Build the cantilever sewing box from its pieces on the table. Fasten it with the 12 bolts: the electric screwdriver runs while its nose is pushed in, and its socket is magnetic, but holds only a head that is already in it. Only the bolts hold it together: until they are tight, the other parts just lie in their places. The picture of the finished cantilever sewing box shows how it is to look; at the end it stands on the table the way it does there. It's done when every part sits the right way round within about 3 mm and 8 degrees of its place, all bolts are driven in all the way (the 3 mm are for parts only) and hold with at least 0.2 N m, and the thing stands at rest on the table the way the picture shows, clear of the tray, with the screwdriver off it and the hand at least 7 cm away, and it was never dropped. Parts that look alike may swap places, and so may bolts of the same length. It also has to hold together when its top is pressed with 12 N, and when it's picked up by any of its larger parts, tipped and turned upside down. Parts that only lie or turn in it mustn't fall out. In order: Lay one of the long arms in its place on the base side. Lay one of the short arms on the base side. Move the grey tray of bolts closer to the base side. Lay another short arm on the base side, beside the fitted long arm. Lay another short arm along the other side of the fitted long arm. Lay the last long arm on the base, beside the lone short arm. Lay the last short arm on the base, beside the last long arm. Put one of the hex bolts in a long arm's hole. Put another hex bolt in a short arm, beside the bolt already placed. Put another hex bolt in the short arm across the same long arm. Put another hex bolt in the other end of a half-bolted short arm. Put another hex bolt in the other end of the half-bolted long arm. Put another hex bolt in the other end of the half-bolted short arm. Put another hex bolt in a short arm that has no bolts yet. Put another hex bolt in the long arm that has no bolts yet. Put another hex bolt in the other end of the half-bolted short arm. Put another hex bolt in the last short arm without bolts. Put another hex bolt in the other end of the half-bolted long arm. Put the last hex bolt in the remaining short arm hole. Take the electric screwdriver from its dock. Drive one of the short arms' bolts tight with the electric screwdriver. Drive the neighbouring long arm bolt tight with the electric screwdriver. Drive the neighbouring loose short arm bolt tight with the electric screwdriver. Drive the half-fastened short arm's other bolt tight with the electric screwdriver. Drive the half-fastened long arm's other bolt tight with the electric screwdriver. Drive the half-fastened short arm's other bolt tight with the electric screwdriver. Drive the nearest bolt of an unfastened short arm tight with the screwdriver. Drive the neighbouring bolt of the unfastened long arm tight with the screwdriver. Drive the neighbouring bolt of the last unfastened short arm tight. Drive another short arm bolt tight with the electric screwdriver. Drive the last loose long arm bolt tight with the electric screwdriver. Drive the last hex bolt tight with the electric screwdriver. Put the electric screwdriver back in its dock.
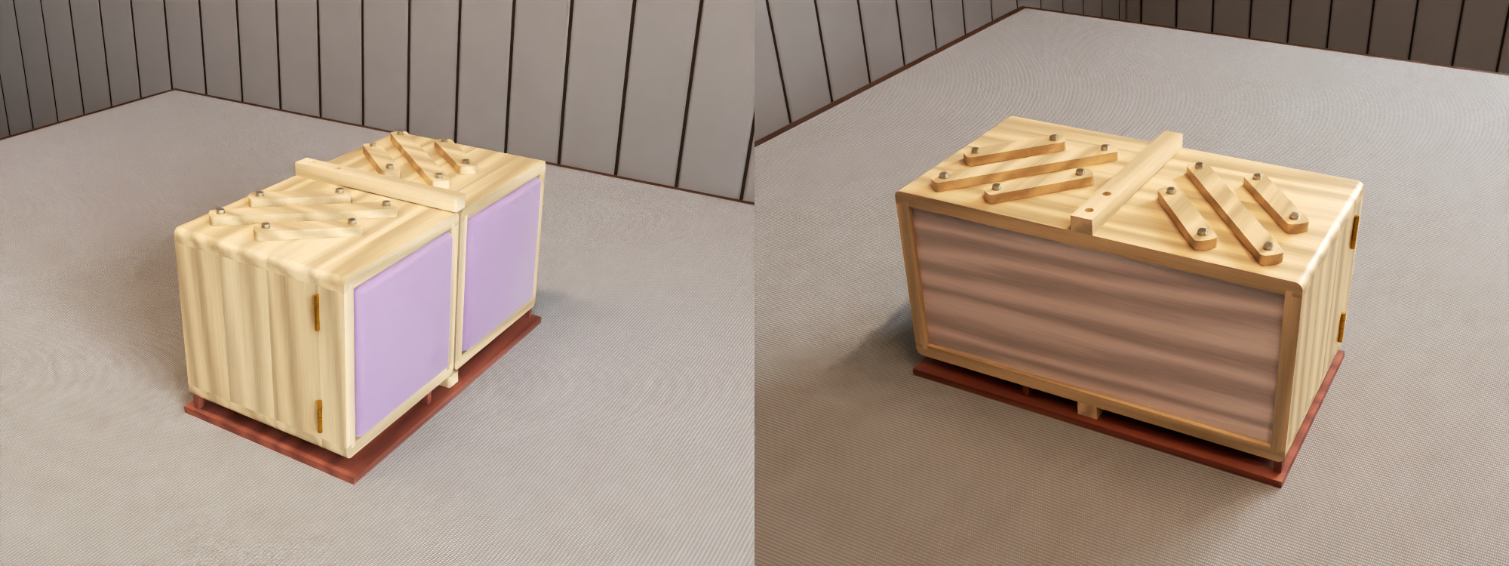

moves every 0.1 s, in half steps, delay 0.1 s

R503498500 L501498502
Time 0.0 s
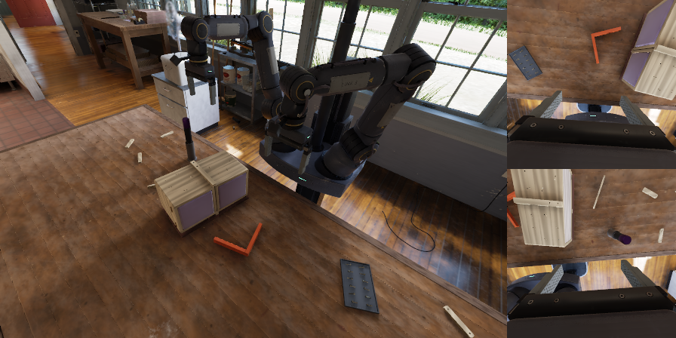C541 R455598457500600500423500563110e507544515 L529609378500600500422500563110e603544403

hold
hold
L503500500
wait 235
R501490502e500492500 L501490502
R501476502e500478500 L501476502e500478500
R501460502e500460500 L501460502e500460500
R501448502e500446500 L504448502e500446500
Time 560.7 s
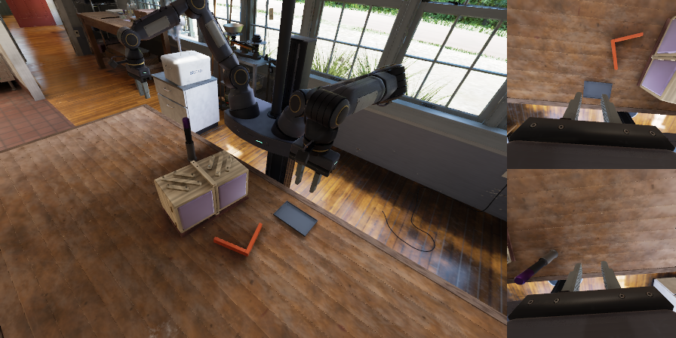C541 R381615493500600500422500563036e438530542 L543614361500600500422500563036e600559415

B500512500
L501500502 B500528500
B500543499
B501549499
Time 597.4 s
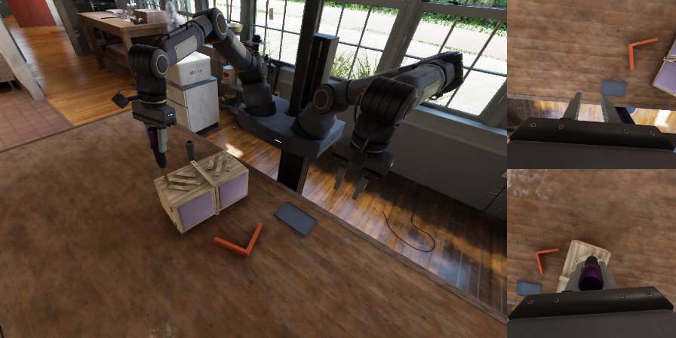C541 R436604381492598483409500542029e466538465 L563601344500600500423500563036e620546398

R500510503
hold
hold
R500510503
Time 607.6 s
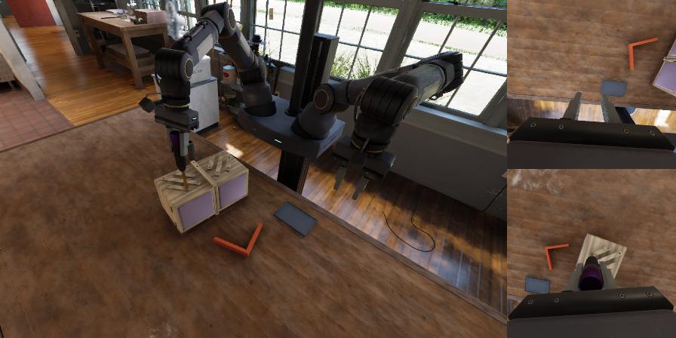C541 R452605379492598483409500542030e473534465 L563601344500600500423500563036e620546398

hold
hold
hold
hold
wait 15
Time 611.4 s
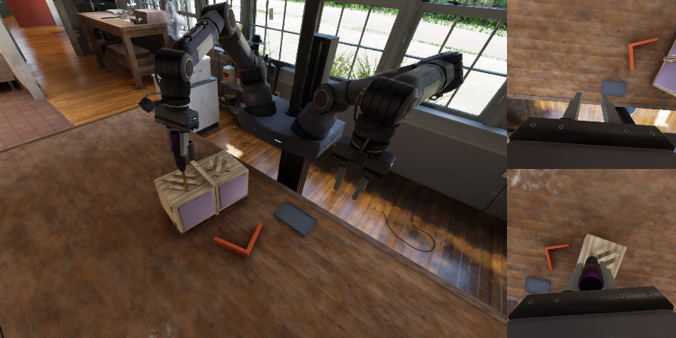C541 R451604379492598483409500542030e473533465 L563601344500600500423500563036e620546398

R513466518
R527470527500498500500
R539486535
R538500531
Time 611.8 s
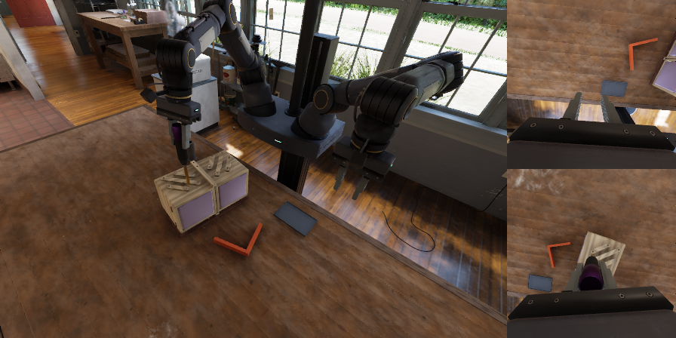C541 R454599382492598483409500542030e475530468 L563601344500600500423500563036e620545398

R523508520
R509508511
R501504507
hold
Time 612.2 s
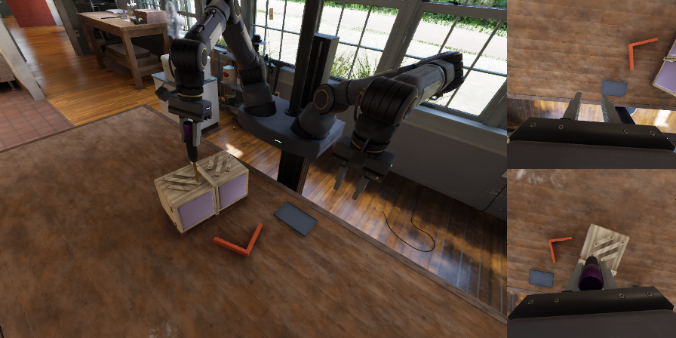C541 R460601386492598483409500542030e476526472 L563601344500600500423500563036e620545398

hold
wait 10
R501498504
R502502506
R502508506
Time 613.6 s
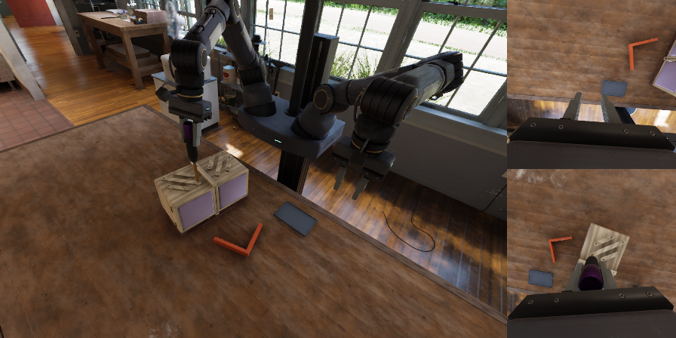C541 R460601386492598483409500542030e476526472 L563601344500600500423500563036e620545398

R501510504
R501510504
R500512503
hold
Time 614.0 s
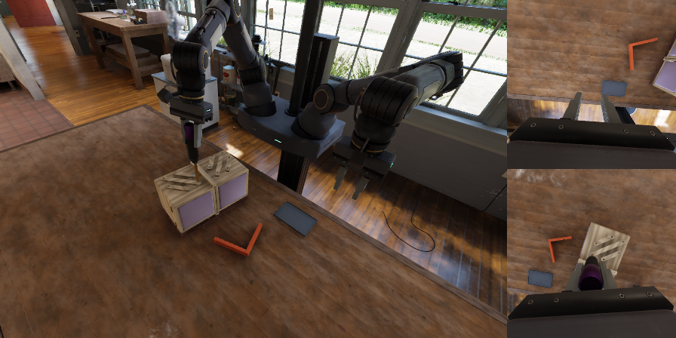C541 R460602386492598483409500542030e476526472 L563601344500600500423500563036e620545398

hold
hold
R500506503
R500508503
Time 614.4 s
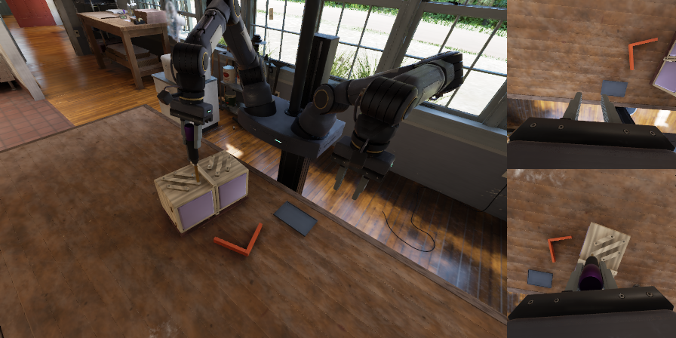C541 R460603386492598484409500542030e476526472 L563601344500600500423500563036e620546398

hold
R500508503
hold
R500508503
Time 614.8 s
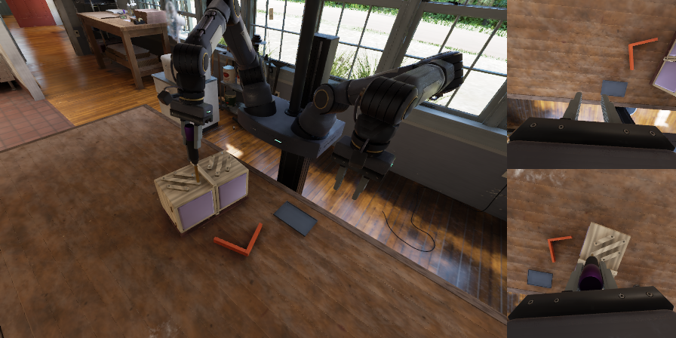C541 R460603386492598484409499542030e476526472 L563601344500600500423500563036e620546398

R500508503
R500510503
hold
hold
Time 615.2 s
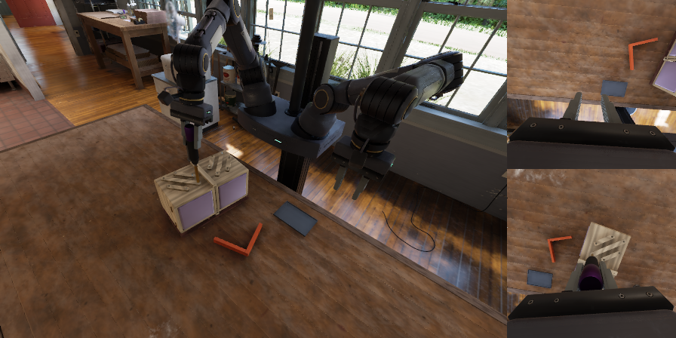C541 R460603386492598484409499542030e476526472 L563601344500600500423500563036e620546398

hold
hold
R500510503
hold
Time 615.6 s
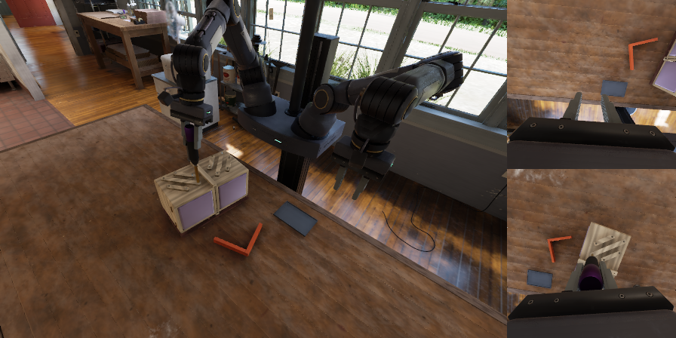C541 R460603386492598484409499542030e476526472 L563601344500600500423500563036e620546398

hold
hold
hold
R500510503
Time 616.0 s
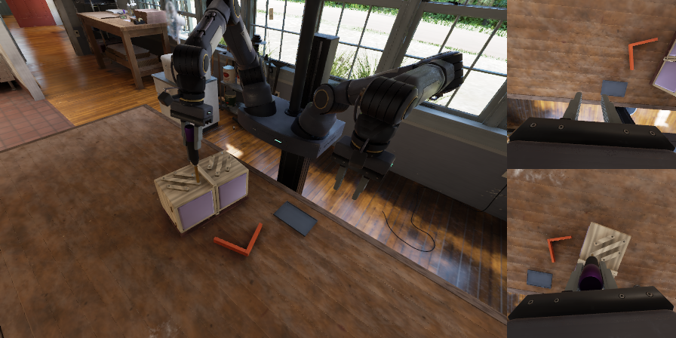C541 R460604386492598484409499542030e476526472 L563601344500600500423500563036e620546398

hold
hold
hold
hold
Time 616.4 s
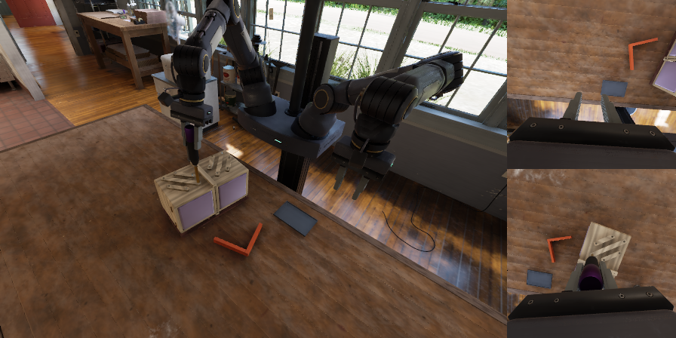C541 R460604386492598484409499542030e476526472 L563601344500600500423500563036e620546398

R500510503
hold
hold
hold
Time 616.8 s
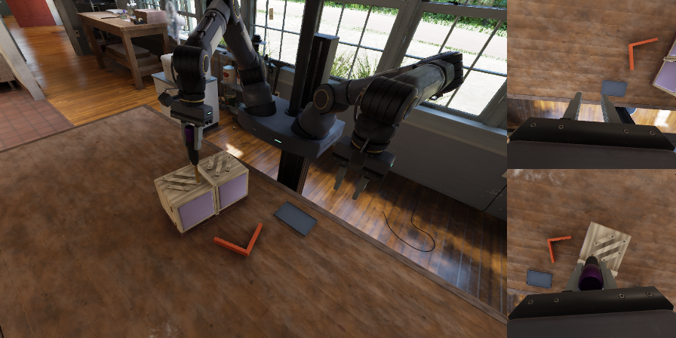C541 R460604386492598484409499542030e476526471 L563601344500600500423500563036e620546398

R500510503
hold
hold
hold
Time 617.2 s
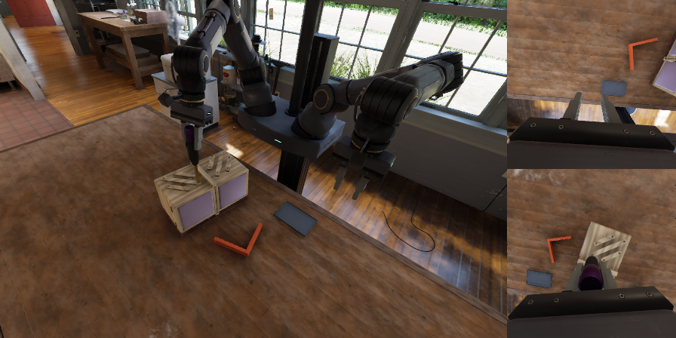C541 R460604386492598484409499542030e476526471 L563601344500600500423500563036e620546398

R500510503
hold
hold
R500510503
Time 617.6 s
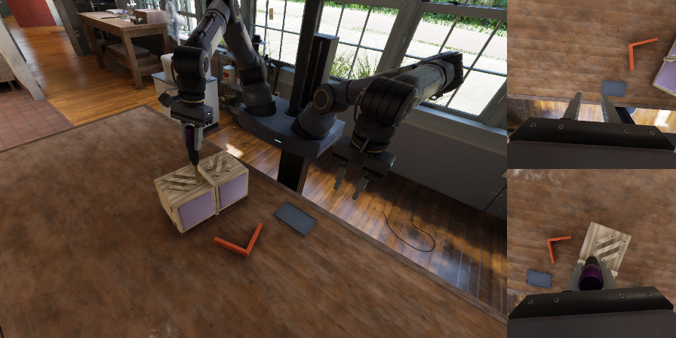C541 R460604386492598484409499542030e476526471 L563601344500600500423500563036e620546398

hold
hold
hold
R500510503
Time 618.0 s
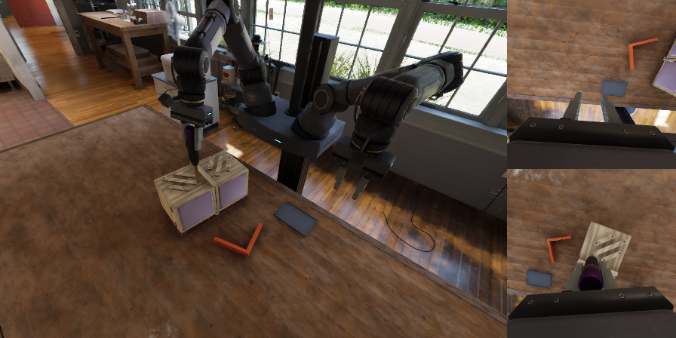C541 R460604386492598484409499542030e476526471 L563601344500600500423500563036e620546398

hold
hold
hold
hold
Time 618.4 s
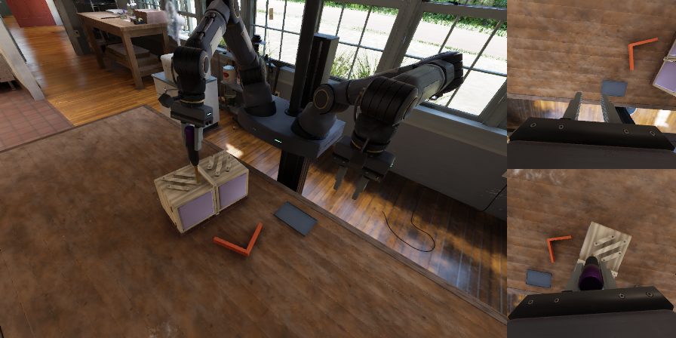C541 R460604386492598484409500541030e476526471 L563601344500600500423500563036e620546398

hold
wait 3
R500502503
R500488503
R497476505
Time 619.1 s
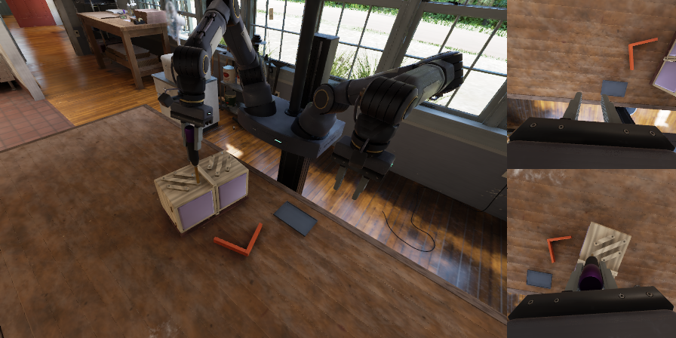C541 R460603386492598484409500542030e476526472 L563601344500600500423500563036e620546398

R488470516
R477468531
R466484546
R467498545
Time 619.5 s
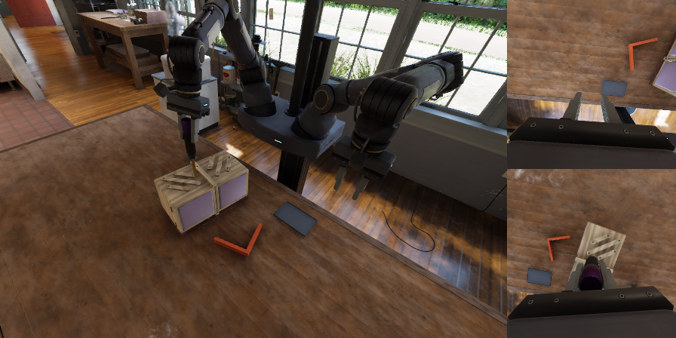C541 R456599391492598483409500542030e474523477 L563601344500600500423500563036e620545398

R478506530
R490508516
R497504508
hold
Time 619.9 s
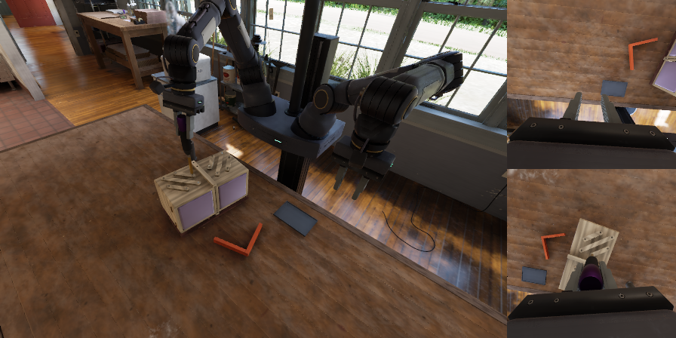C541 R453601395492598483409500542030e473522479 L563601344500600500423500563036e620546398

hold
hold
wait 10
R501502504
R500506506
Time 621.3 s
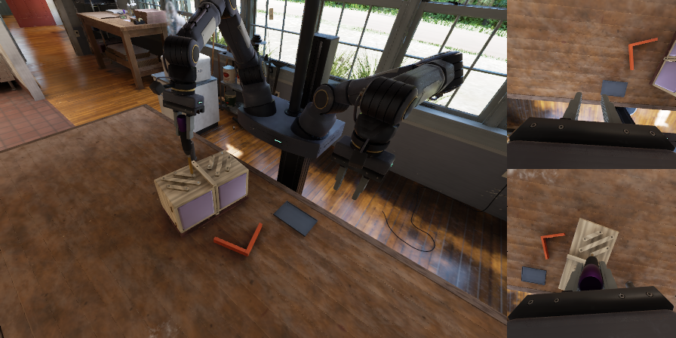C541 R453601395492598483409500542030e473522480 L563601344500600500423500563036e620545398

R500510506
R498510504
R500512503
hold
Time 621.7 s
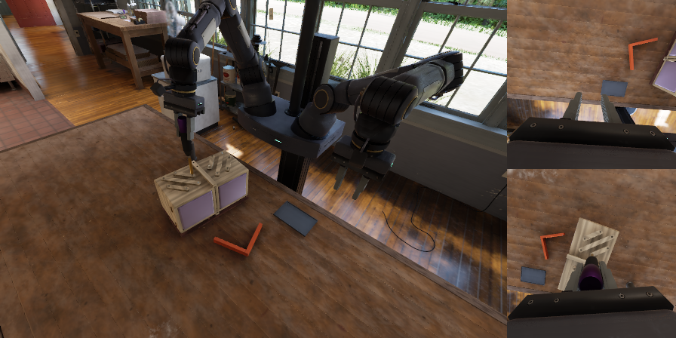C541 R453603395492598483409500542030e473522479 L563601344500600500423500563036e620546398

hold
R500506503
hold
R500508503
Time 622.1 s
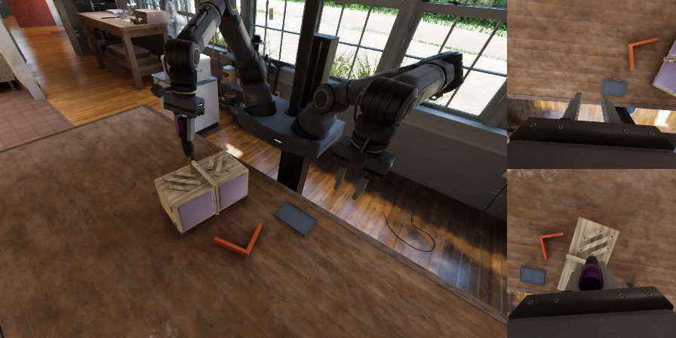C541 R453603395492598484409500542030e473522479 L563601344500600500423500563036e620546398

hold
R500508503
hold
R500508503
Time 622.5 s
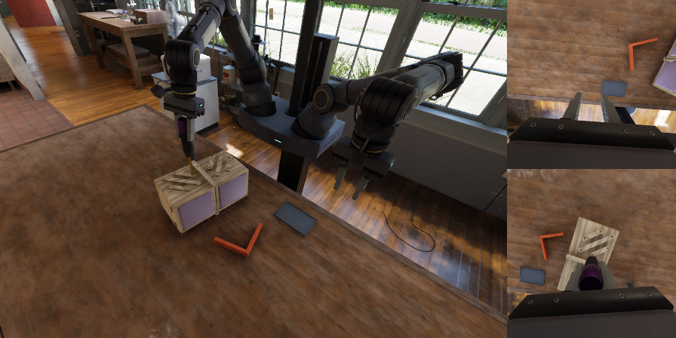C541 R453603395492598484409500542030e473522479 L563601344500600500423500563036e620546398

hold
R500508503
R500508503
R500510503
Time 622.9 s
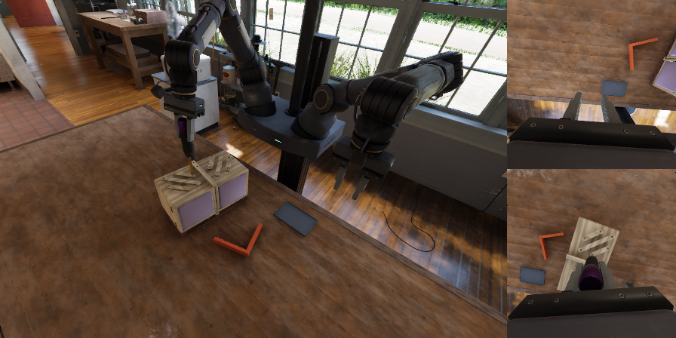C541 R453603395492598484409500542030e473522479 L563601344500600500423500563036e620546398

hold
hold
hold
hold
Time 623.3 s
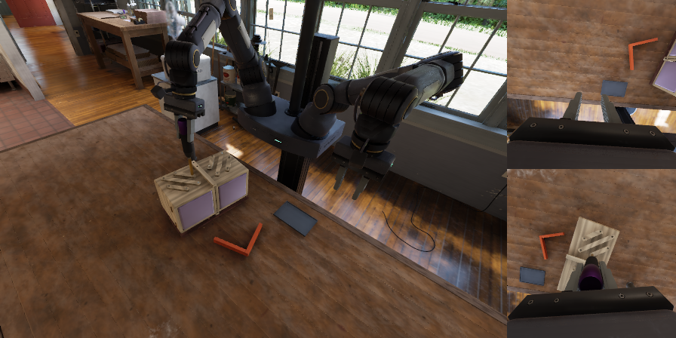C541 R453604395492598484409500542030e473523479 L563601344500600500423500563036e620546398

hold
R500510503
hold
hold
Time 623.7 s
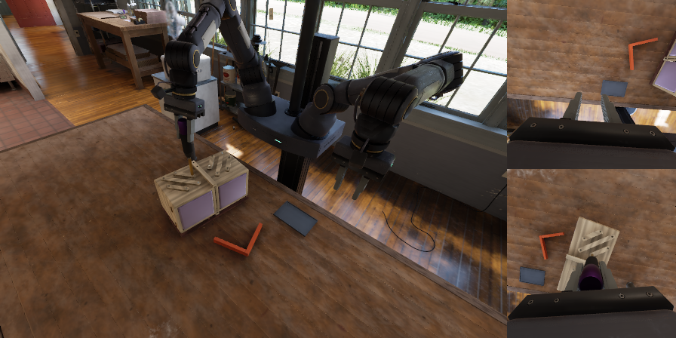C541 R453604395492598484409500542030e473523479 L563601344500600500423500563036e620546398

hold
hold
hold
hold
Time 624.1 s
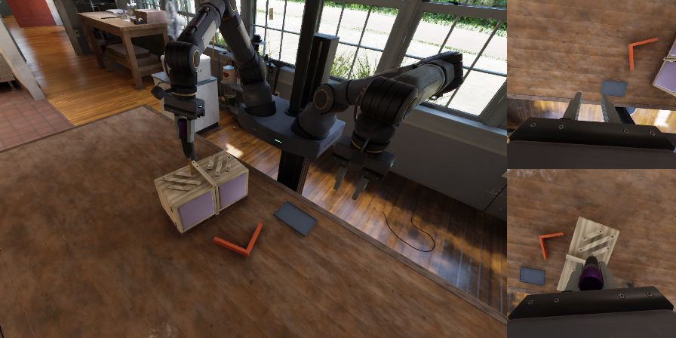C541 R453604395492598484409500542030e473523479 L563601344500600500423500563036e620546398

R500510503
hold
hold
hold
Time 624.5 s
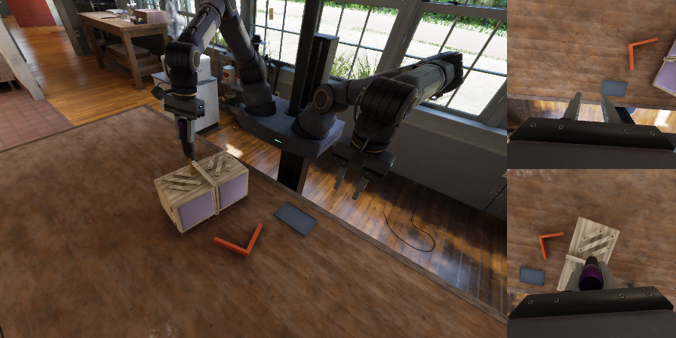C541 R453604395492598484409500542030e473523479 L563601344500600500423500563036e620546398

hold
hold
R500510503
hold
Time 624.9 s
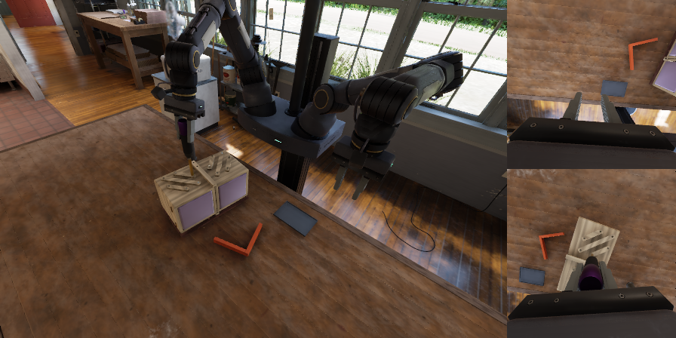C541 R453604395492598484409500542030e473523479 L563601344500600500423500563036e620546398

hold
hold
hold
hold
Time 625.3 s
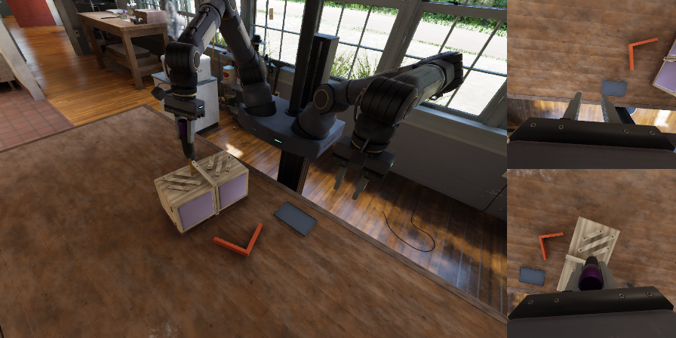C541 R453604395492598484409500542030e473523479 L563601344500600500423500563036e620546398

R500510503
hold
hold
hold
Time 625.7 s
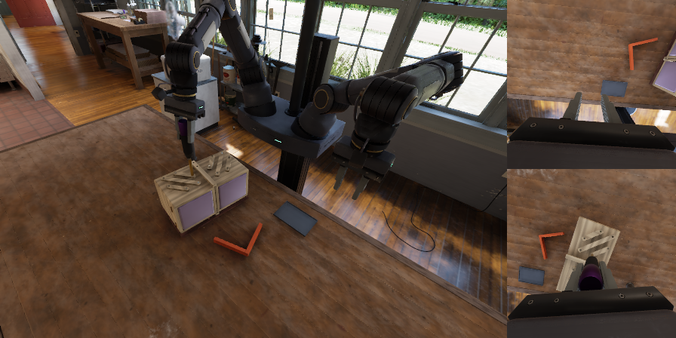C541 R453605395492598483409500541030e472523479 L563601344500600500423500563036e620546398

hold
hold
hold
hold
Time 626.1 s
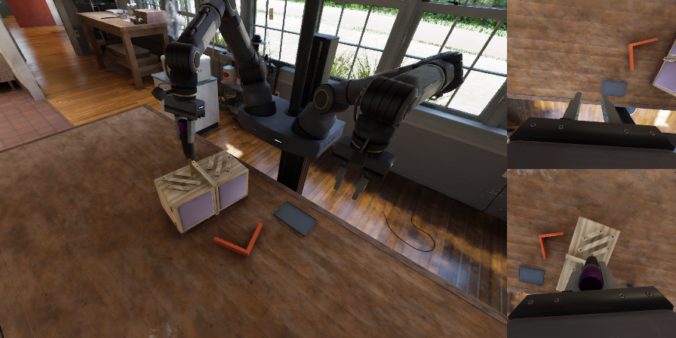C541 R453604395492598484409500541030e472523479 L563601344500600500423500563036e620546398

hold
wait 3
R500506503
R500492503
R502478506
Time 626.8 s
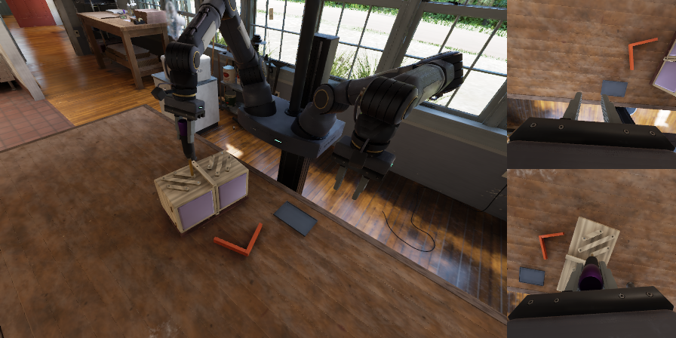C541 R453604395492598484409500542030e473523479 L563601344500600500423500563036e620546398

R508472512
R519464521
R533476535
R544488544
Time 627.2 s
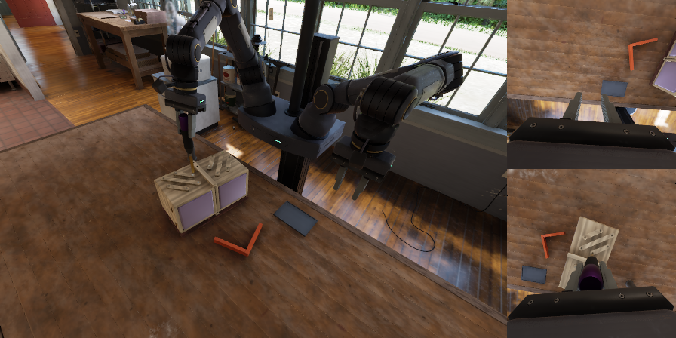C541 R455599398492598483409500542030e474519484 L563601344500600500423500563036e620545398

R550498544
R546502540
R531506529
R515508517
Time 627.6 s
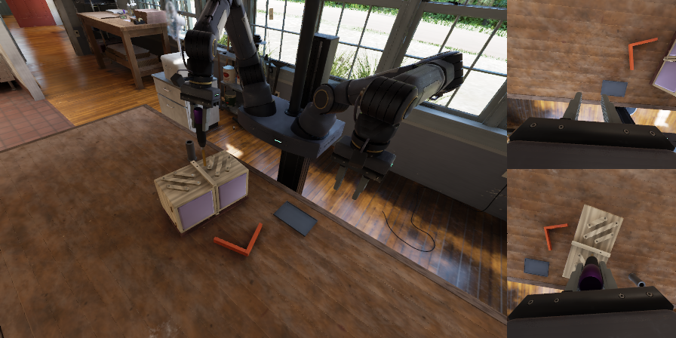C541 R464599405492598483409500542030e477515489 L563601344500600500423500563036e620546398

R504506507
R501502504
hold
hold
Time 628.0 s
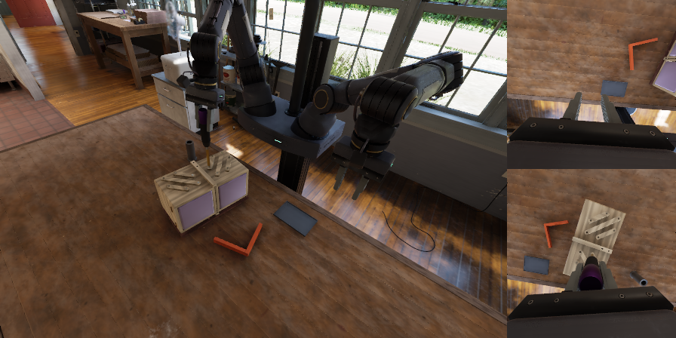C541 R466601407492598483409500542030e478515490 L563601344500600500423500563036e620546398

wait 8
R501500504
R502504506
R502508506
R501508504
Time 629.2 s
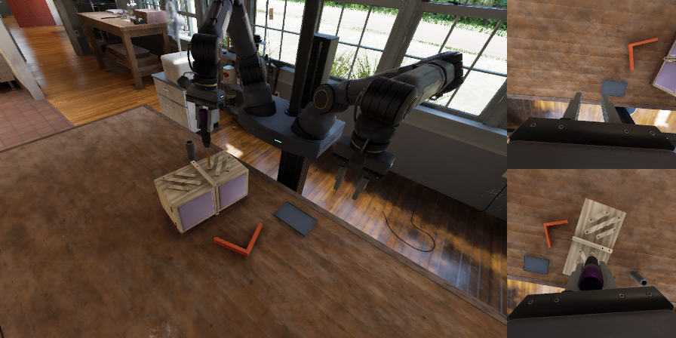C541 R466602407492598483409500542030e478515490 L563601344500600500423500563036e620546398

R500512503
R500510503
hold
hold
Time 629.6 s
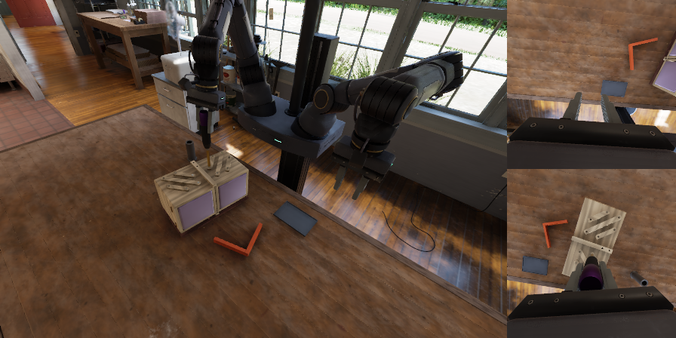C541 R466602407491598484409499542030e478515490 L563601344500600500423500563036e620546398

R503508503
hold
R500506503
R500506503
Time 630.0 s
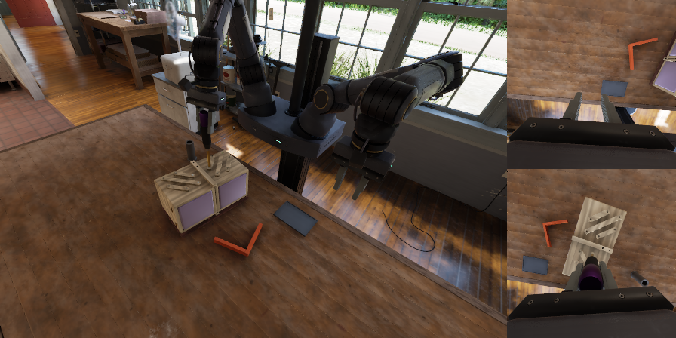C541 R466603407492598484409499542029e478515490 L563601344500600500423500563036e620546398

R500508503
hold
R500508503
hold
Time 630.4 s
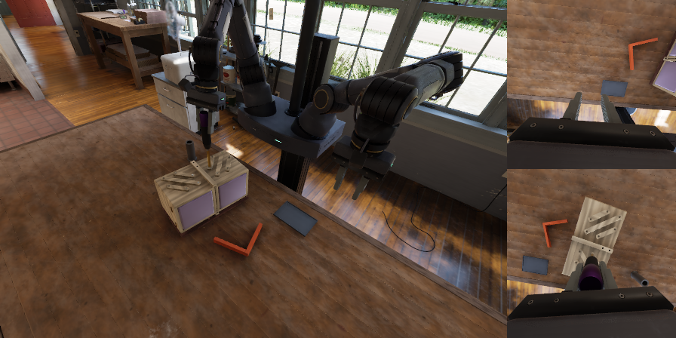C541 R466603407492598484409499542029e478515490 L563601344500600500423500563036e620546398

R500508503
hold
hold
R500508503
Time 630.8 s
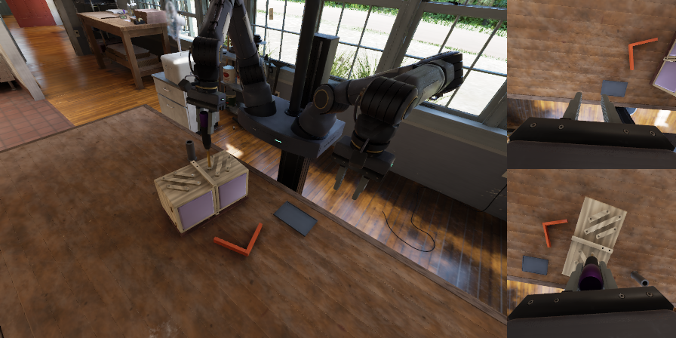C541 R466603407492598484409499542029e478515489 L563601344500600500423500563036e620546398

hold
hold
R500508503
hold
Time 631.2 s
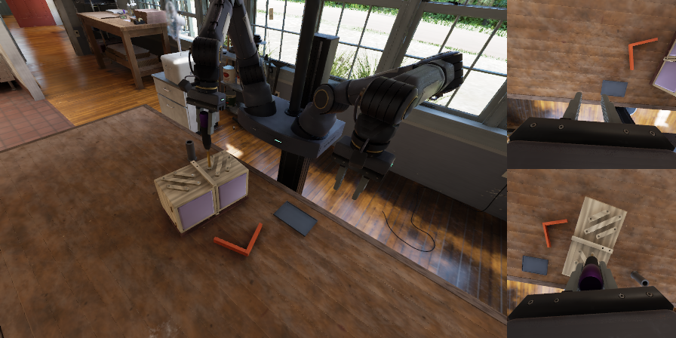C541 R466603407492598484409499542029e478515489 L563601344500600500423500563036e620546398

hold
R500508503
hold
hold
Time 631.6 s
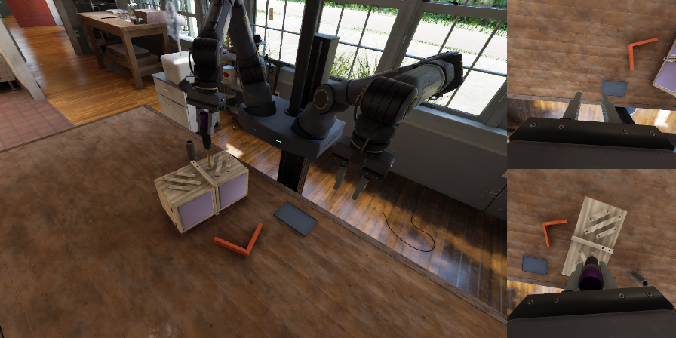C541 R466603407492598484409499542029e478515489 L563601344500600500423500563036e620546398

R500508503
hold
hold
R500508503
